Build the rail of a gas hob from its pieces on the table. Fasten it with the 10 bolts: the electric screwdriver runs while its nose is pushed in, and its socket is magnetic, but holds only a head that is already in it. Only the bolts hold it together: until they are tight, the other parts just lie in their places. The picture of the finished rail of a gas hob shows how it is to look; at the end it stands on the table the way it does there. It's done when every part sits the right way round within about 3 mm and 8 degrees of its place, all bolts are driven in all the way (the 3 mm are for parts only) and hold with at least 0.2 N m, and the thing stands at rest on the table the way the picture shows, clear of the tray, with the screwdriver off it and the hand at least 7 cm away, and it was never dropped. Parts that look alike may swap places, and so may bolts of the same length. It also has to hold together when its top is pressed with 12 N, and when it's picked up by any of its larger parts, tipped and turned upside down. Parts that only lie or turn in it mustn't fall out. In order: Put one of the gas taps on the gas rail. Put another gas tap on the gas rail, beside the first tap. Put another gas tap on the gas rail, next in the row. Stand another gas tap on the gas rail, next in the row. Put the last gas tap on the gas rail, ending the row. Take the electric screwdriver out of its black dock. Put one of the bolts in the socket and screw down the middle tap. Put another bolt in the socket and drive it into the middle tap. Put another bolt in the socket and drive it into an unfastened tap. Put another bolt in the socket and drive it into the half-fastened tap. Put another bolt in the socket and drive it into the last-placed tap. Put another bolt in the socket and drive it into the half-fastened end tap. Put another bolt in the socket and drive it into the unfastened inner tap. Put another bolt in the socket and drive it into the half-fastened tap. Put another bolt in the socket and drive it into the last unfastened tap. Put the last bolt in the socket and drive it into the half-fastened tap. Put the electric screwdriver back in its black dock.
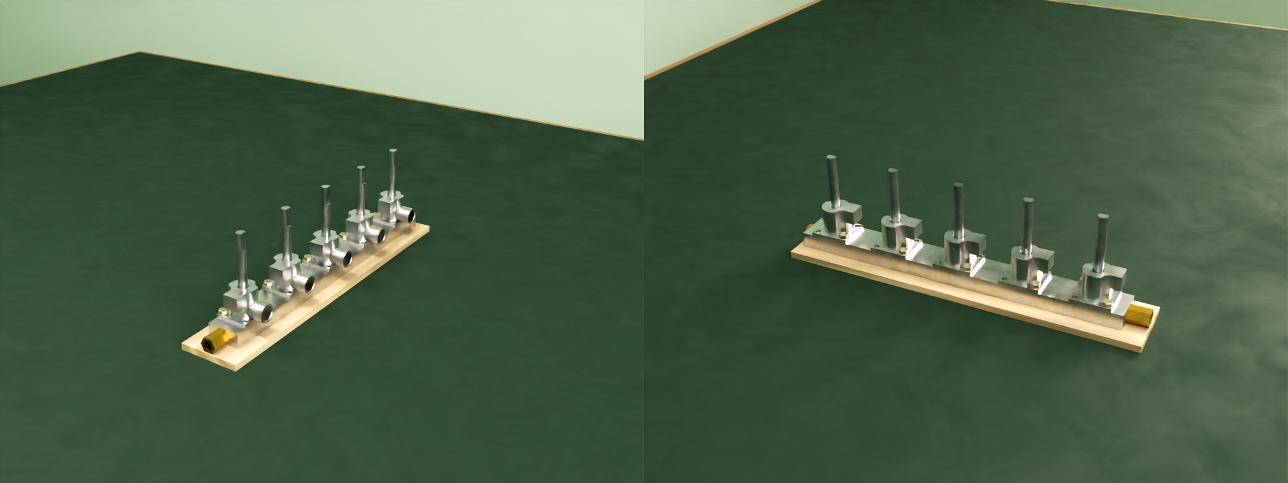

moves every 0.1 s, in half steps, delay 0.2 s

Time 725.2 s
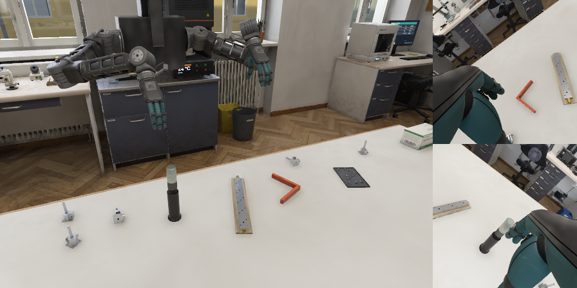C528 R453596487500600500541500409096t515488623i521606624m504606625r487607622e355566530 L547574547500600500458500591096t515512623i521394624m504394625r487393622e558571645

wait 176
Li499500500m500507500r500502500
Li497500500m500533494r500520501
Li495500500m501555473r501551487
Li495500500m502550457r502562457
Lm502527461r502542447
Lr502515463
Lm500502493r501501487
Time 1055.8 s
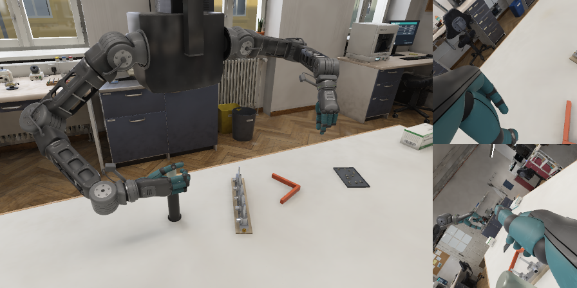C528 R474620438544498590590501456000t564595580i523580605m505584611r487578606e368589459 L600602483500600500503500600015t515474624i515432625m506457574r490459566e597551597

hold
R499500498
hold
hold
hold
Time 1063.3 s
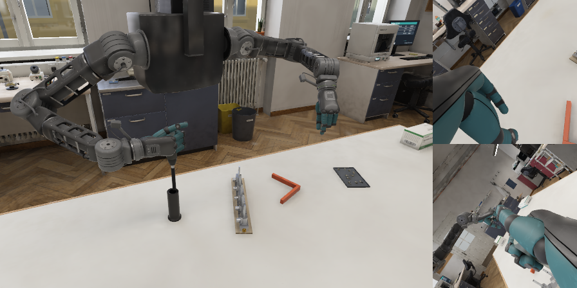C528 R475589455543498590590501457000t559598579i522545578m505539573r488545577e356578468 L600602483500600500503500600015t515474624i515432625m506457574r490459566e597552597

Rt505498501i501499495m500500495r500499496
Rm500500494
Rr500499496
Ri500500495
Ri500500495m500501494r500499496
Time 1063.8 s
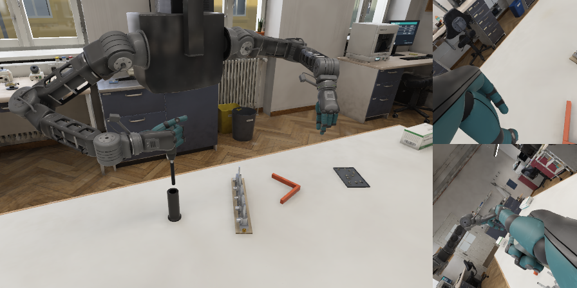C528 R475587455543498590590501457000t565596580i522543577m505537571r488543576e356578468 L600602483500600500503500600015t515474624i515432625m506457574r490459566e597552597

R500498500498500501500
Ri500500495r500499496
Rm500501494r500500495
Ri500500495r500500495
Ri500500494r500500495
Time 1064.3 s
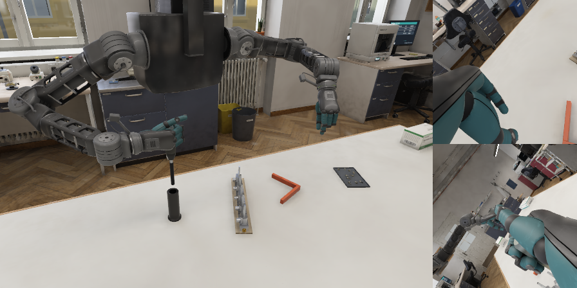C528 R475587455543498590590501457000t565596580i522542576m505536570r488542575e356578468 L600602483500600500503500600015t515474624i515432625m506457574r490459566e597552597

hold
Rr500500495
Ri501500494m500501494
Rr500500495
hold
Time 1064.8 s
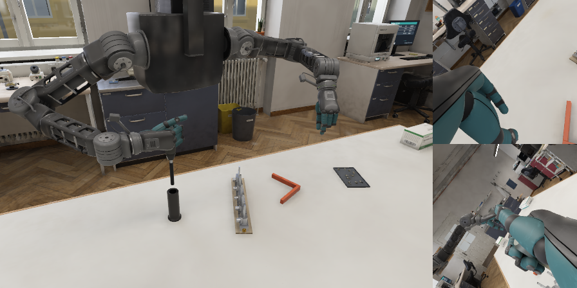C528 R475587455543498590590501457000t565596580i522541575m505536569r488541574e356578468 L600602483500600500503500600015t515474624i515432625m506457574r490459566e597552597

Ri500500494r500500495
Rm500501494
Rr500500495
hold
Rm500502494r500500495
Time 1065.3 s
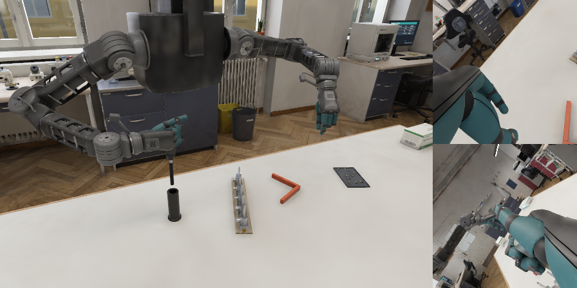C528 R475587455543498590590501457000t565596580i522540575m505535569r488540574e356578468 L600602483500600500503500600015t515474624i515432625m506457574r490459566e597552597

hold
hold
hold
Rr500500495
hold
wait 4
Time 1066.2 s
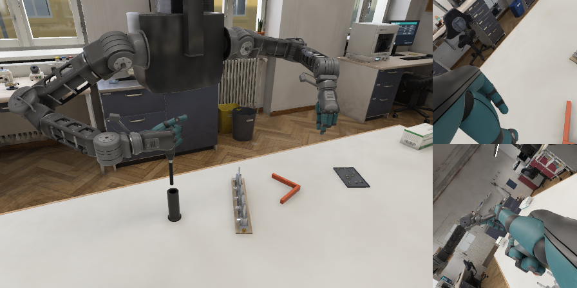C528 R475587455543498590590501457000t565596580i522540575m505534568r489539573e356578468 L600602483500600500503500600015t515474624i515432625m506457574r490459566e597552597

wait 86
R507498496503502501500 L507506505500498500500
R519494489506502503500 L517516513500496500500
R540492477515506505500 L534532527500492500500
R558492464523510508500e537538472 L550544538500488500500
R573496455529512511500 L565554548500486500500
R584504449532512512500i500500494 L573558550500484500500
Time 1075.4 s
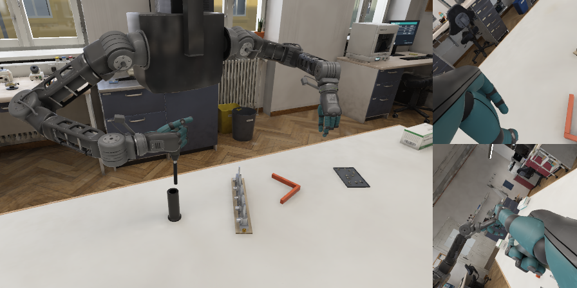C528 R483586451547490588588509454000t565596580i522540575m505534568r489539573e361582463 L607608488500600500497500600015t515474624i515432625m506457574r490459566e592561601

R590508444532512512500r500500495 L575560549500484500500
R592510443533514513500m501502494 L575560549500484500500e475520517
R589516446533514513500 L573558550501484497500
R584522449535514512500i501501494r500500495 L570556550501484497500
R583524452534514511500m500502494 L572558549500484500500
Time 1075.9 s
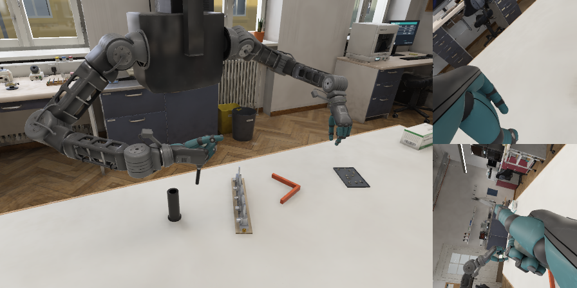C528 R509588434559467574580535452000t565595580i521539574m505534568r489539573e378593451 L628625503500600500481500598015t515474624i515432625m506457574r490459566e584570606

R583524452532514512500 L577560553500484500500
R583526452533512513500r500500495 L578562554499484498500
R580530451533512513500m500502494 L572564553500482500500
R581536453531512514500 L570562550502484499500
R584540454530514513500e572506472 L569558548501486497500
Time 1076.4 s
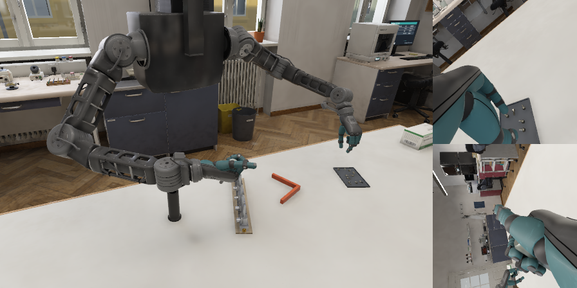C528 R530594422568454557572555458000t565595580i522539574m505534567r489538572e396600443 L647640516499600500468500595015t515474624i515432625m506457574r490459566e582575604

R585540451532514512500i500501494m500502494r500500495 L559546538499488498500
R580542451533512513500 L540532525500490500500
R579544452533512513500 L522516510
R580548454530512513500 L508506502
R578552459529512511500m500502494
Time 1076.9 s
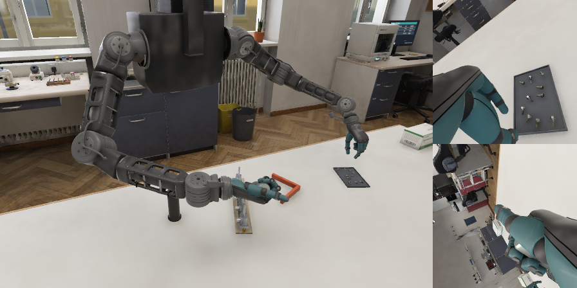C528 R554606407579447532561574471000t565595580i521539574m505534567r489538572e418602438 L660651525499600500459500591015t515474624i515432625m506457574r490459566e583580599

R574554464529512511500r500500495
R569556467528510512500 L498500501
R565558465525510511500
R550548471521508509500
R533532481516506507500
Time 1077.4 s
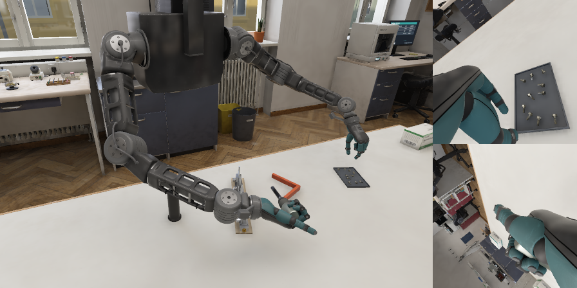C528 R572620397584448513554583484000t565595580i521539574m505534567r489538572e442601440 L660651525500600500459500591015t515474624i515432625m506457574r490459566e583580599

R515518489
hold
R502500499
R502498499502500503500
hold
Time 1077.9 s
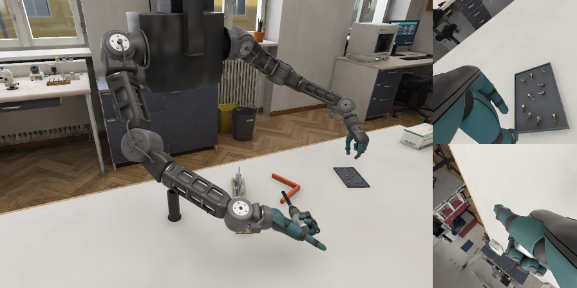C528 R576625395586449508551585489000t565595580i521539574m505533567r489538572e449599441 L660651525500600500459500591015t515474624i515432625m506457574r490459566e583580599

hold
hold
hold
R500500500502500499500
Lt500502501i500496501
Lt500512502i499485502
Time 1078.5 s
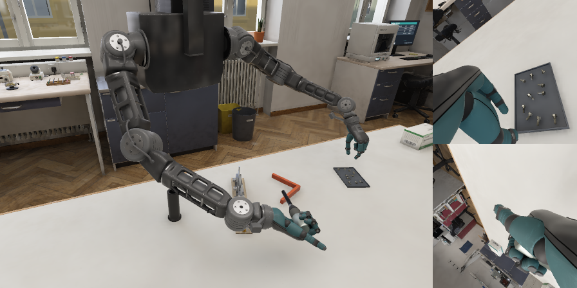C528 R576625395586450507550586489000t565595580i521539574m505533567r489538572e449599440 L660651525500600500459500591015t515474624i515432625m506457574r490459566e583580599

Lt499526501i499472501
Lt500532498i500470498
Lt500526496i501478496
Lt501515497
hold
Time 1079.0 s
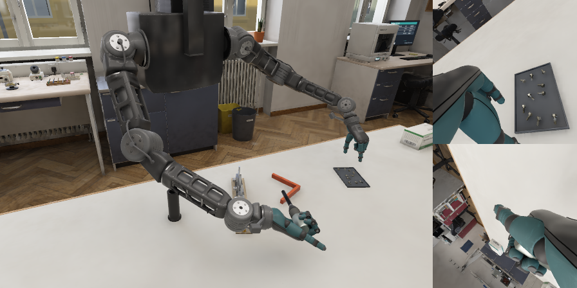C528 R576625395586450507551585489000t565595580i521539574m505533567r489538572e449599441 L660651525500600500459500591059t515502625i515401626m506456574r490459566e583580599

hold
hold
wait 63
L501500497500498500500t500491502i500509501
L499504491500490500500t500488502i500512501e504494502
L498508480500480500500t500486501i500511500
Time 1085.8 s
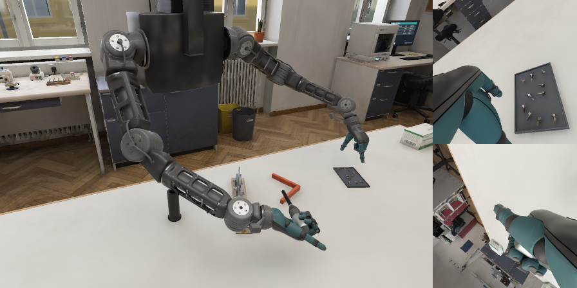C528 R576625395586450507551585489000t565595580i521539574m505533567r489538572e449599441 L660651525500600500459500591071t515512623i515397625m506456574r490459566e583580599

L496518470500470500500t500490497
R502498499 L494522457500460500500t500491492i500507489
L492526449500452500500t500489484i501511482
L492528447500448500500t500490485i501510484
L493530448499448498500t501488490i501509492
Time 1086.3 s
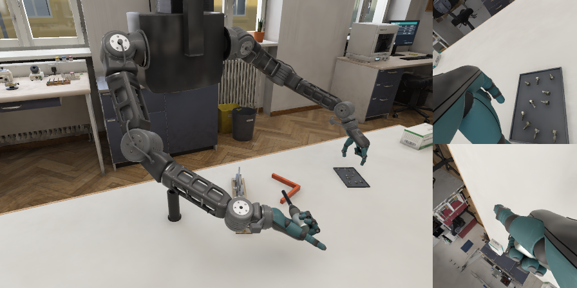C528 R576625395586450507551585489000t565595580i521539574m505533567r489538572e449599440 L659655517500600501436499577041t516492620i515416620m506456574r490459566e583583596

R500500500501500502500 L493530451501448497500t501488496i501510498
L492528454502452499500i501512500
L495524459500458500500t501491499i501512500
L496516470500470500500i501510500
L497508483502482499500i501505500
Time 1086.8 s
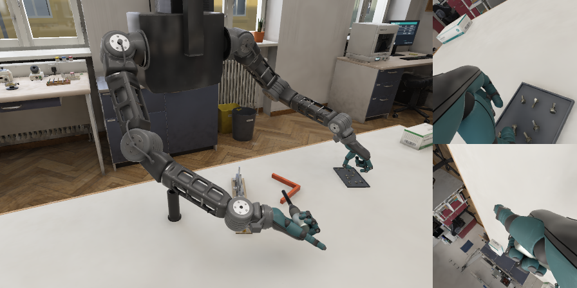C528 R576625395586450507551586489000t565595580i521539574m505533567r489538572e449599440 L657663504500600500409499541016t517475607i517433608m506456574r490459566e576599581

L499504494502492499500t500495500i500503500
Lt500499500i500502499
Lt500501499i501505498m500500499r500500499
Lt500497497i501507496m500500497r500500497
Lt501493497i502509496m500500497
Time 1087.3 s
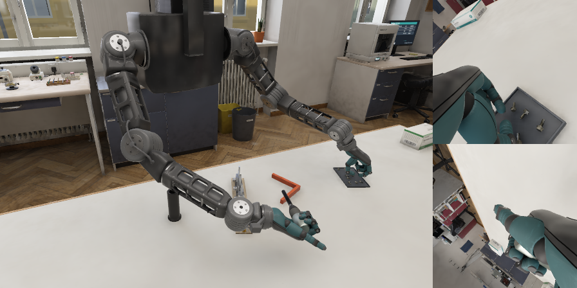C528 R576625395586450507551586490000t565595580i521539574m505533567r489538572e449599440 L656665501500600500404500529005t518468606i518441608m506457574r490459566e575601577

Li501506497m500500497r500500497
Lt500503502i499494503m500500503r500500502
Lt499501501m500500502
Lt499501502m500500502
Lm500500501
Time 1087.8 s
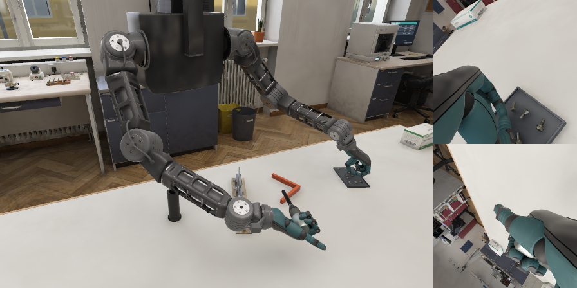C528 R576625395586450507551586490000t565595580i521539574m505533567r489538572e449599440 L656665501500600500404500530001t518466605i519444607m506457573r490459565e575601577

hold
Lm500500501
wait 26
L500500496
L497502490500498500500
L493508483500496500500
L491514477499494498500
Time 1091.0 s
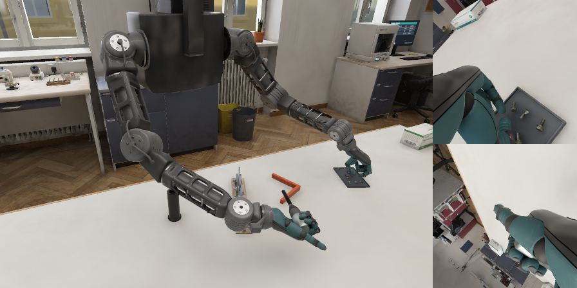C528 R576625395586450507551586490000t565595580i521539574m505533567r489538572e449599440 L656665500500600501404500529001t517465606i518441608m507457574r490459566e574602576

L492518479499494498500
L495520487
L498518497
L500514500
hold
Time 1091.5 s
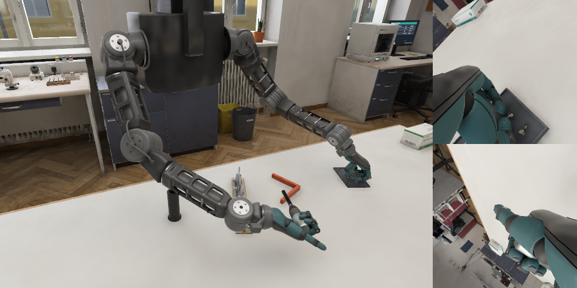C528 R576625395586450507551586489000t565595580i521539574m505533567r489538572e449599440 L654669496500600500403500526001t517465606i518441608m507457574r490459566e573604572

hold
Lt500496500i500504500
L500502500
Li500505500
Lt500498500i500504500
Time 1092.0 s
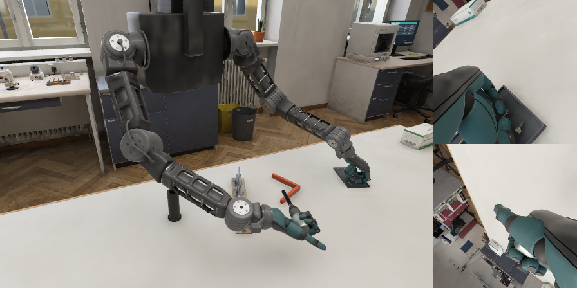C528 R576625395586450507551586490000t565595580i521539574m505533567r489538572e449599440 L654670496501600500403501526000t517462606i519444607m507457574r490459566e573604571

Lt500497500i500504500
Lt500501500i500501500
Lt501497498i501503498m500500499r500500499
Lt501497497i501504497m500500498r500500498
Lt501496498i501504498m500500497
